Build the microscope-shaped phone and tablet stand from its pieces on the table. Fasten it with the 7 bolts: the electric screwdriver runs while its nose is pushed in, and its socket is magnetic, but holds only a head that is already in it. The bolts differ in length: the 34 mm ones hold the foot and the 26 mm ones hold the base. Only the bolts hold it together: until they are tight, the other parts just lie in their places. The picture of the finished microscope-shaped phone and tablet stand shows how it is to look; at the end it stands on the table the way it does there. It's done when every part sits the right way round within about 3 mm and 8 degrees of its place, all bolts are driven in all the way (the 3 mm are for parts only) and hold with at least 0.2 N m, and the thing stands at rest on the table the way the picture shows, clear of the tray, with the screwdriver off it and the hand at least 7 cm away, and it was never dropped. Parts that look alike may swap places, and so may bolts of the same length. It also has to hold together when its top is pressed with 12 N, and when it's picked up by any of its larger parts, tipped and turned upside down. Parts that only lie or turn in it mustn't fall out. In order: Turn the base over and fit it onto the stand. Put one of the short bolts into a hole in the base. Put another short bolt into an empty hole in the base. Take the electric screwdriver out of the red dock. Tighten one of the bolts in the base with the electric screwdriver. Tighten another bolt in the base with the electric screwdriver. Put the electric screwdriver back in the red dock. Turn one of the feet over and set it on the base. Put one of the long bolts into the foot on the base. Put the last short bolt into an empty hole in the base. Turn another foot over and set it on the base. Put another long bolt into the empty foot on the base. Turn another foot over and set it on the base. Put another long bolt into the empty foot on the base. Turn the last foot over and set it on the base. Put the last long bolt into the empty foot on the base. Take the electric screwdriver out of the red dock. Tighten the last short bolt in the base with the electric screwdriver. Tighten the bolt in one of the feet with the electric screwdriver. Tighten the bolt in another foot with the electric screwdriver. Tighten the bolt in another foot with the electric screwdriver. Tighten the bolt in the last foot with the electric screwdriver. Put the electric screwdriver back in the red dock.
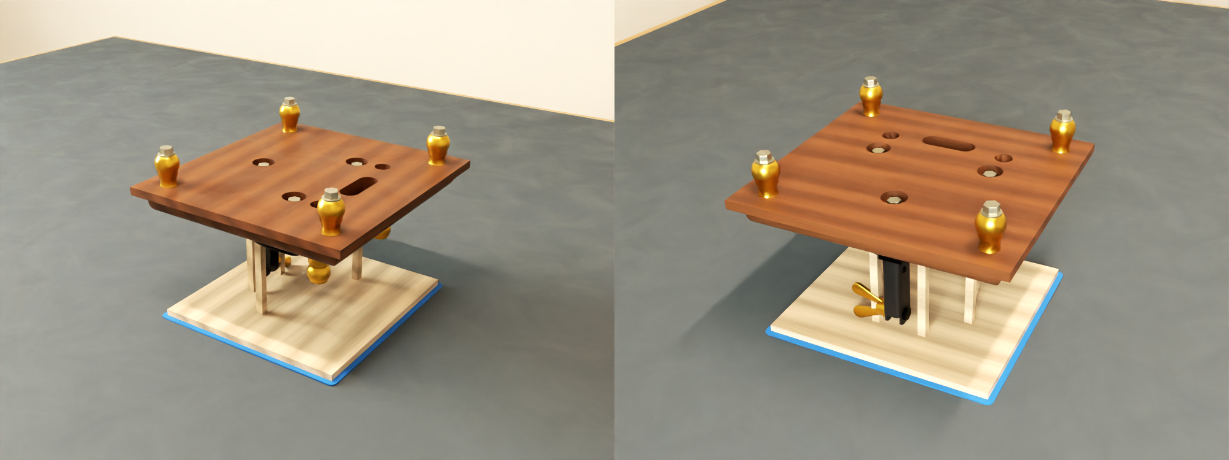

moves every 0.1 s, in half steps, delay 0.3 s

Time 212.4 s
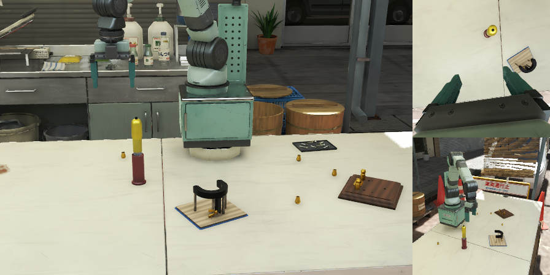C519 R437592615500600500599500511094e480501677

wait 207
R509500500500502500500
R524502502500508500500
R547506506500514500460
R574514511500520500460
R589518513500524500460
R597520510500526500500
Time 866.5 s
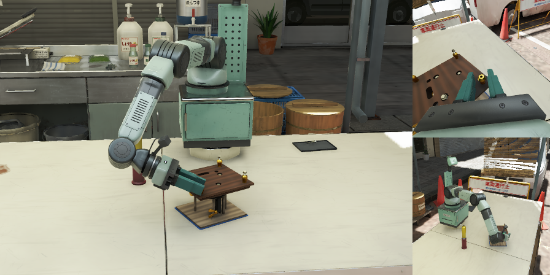C519 R503648565592538494493500400030e477572624

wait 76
R500492500
R502484501500498500500
R506472510499490502500
R512464523498482503500
R526464544497466505500
R537470564494450506496
R544480577493444508500
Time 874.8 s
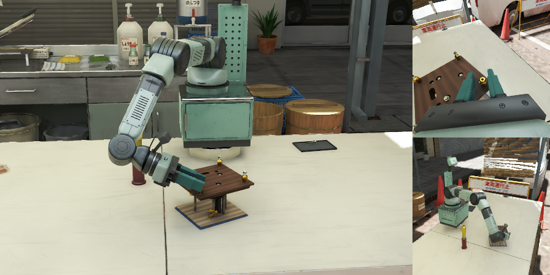C519 R504644565592539496496499400030e478570624

R546484583492442507500
R551488590493444505500
R550494592494448506500
R551498593493448505500
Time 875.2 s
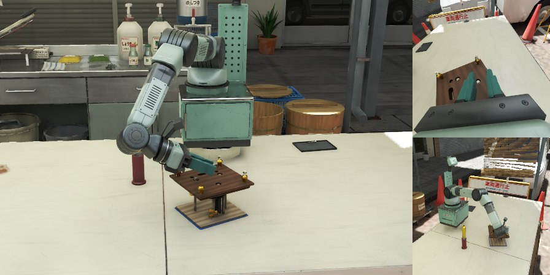C519 R511638577587543522527496404026e485563624

R548502591494450503500e571462508
R548506591495452502500
R550508592495454502500
R551512593495454502500
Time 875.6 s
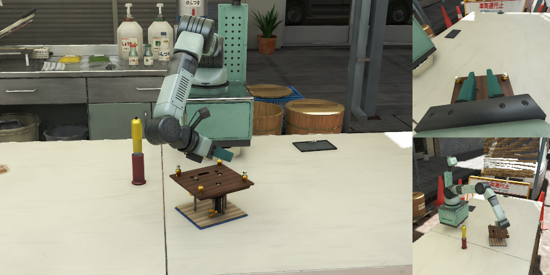C519 R521636596571548551561493421026e498553624

R551514593495454502500
R552516591495454502500
R552518591495456502500
R552518588496456500500
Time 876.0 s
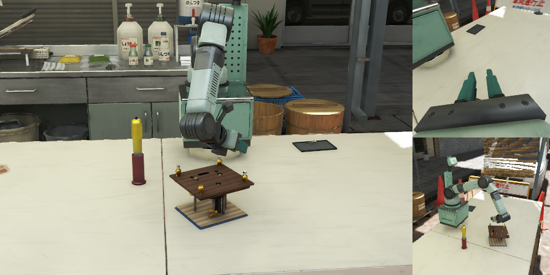C519 R532638616550552570584491447026e512546628

R548514586494458499500
R549516585494458499500e573484534
R550518587496458500500
R548518579498462499500
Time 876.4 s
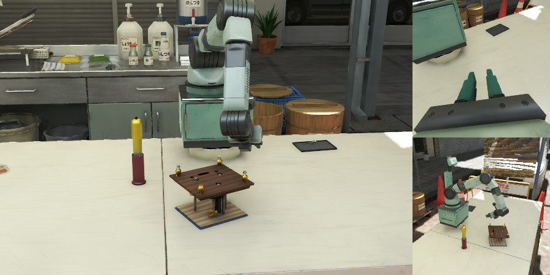C519 R543642635525555580597489477026e526541633

R549518577497464498500
R549520580497462498500
R548518582497460498500
R548518582497460498500
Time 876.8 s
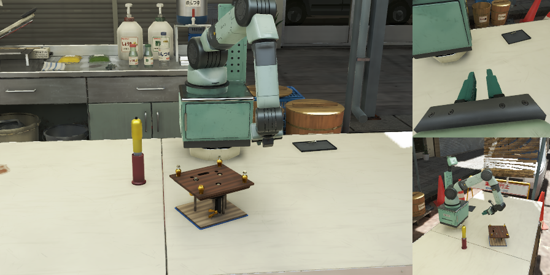C519 R553645653501557582599488507026e541539640

R548520582497460498500
R549522580498460499500
R554524580498458499500
R554526576497460498500e571524569
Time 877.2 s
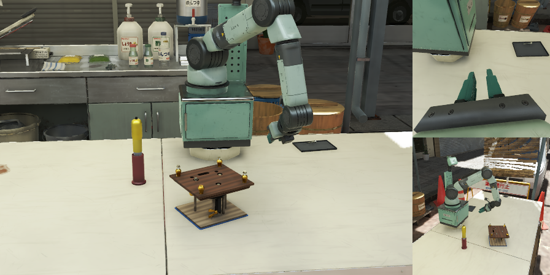C519 R563649670479559578593487536026e555539649

R552526579497460496500
R550524576499460497500
R550524576499458497500
R551524577499456497500
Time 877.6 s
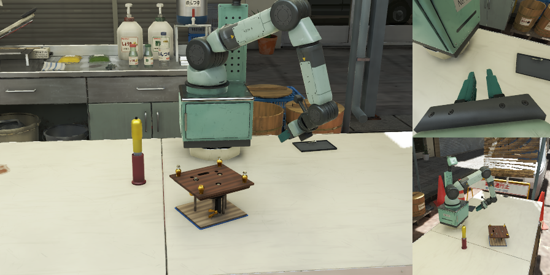C519 R574655687457561567578487562026e571544662

R553524578499454497500
R556524577499452497500
R555524574498450499500
R554522571498448499500
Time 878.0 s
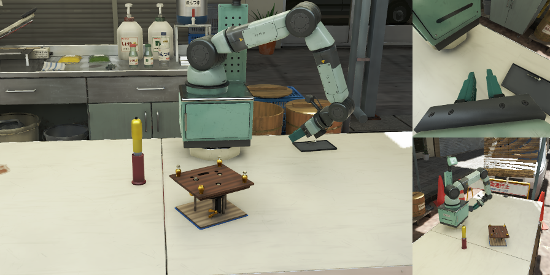C519 R585660703440562550555486583026e583550678

R554520571499448497500
R552518570501448498500
R547516563500452500500
R537514553500462500500
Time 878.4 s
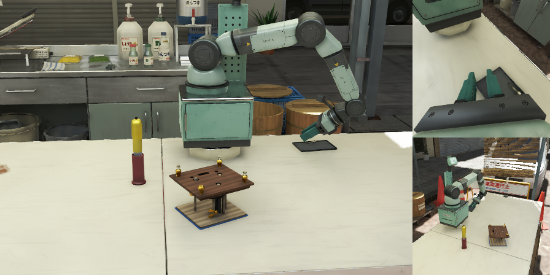C519 R597664719427563525521487597026e592561698

R527510538501474498500
R516506520501484498500
R509502512500492500500
R504500505
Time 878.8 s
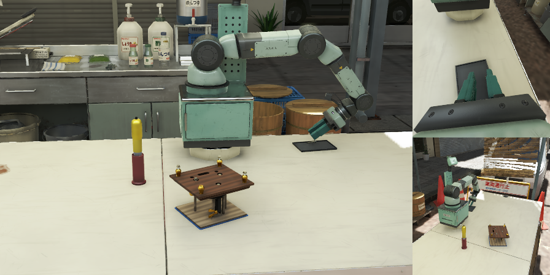C519 R607668733423564498487487598026e595575717

hold
hold
hold
hold
